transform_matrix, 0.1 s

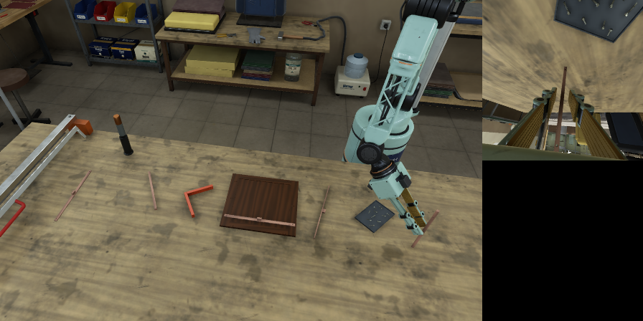R 545 -380 123, 69 28 -67, -38 93 0, 34. Base. Camera 855 -1258 1120, -64 32 -70, 45 89 0
matrix: -0.621 -0.377 0.688 0.545 -0.252 0.926 0.280 -0.380 -0.742 0.000 -0.670 0.123; gripper: 0.034
base: 0.000 0.000 0.000

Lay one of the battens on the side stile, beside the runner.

matrix: -0.639 -0.385 0.666 0.547 -0.269 0.923 0.275 -0.379 -0.721 -0.003 -0.693 0.126
